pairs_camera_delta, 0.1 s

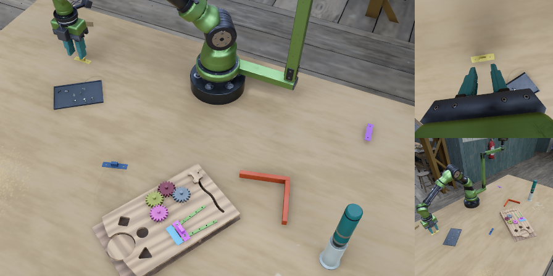R -418 -276 1437, 0 63 78, 93 30 -23, 32. Camera 993, 0 -63 -78

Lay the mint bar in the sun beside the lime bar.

position x=+1 y=+1 z=+2 rotation rx=+0.0 ry=+0.2 rz=+0.2
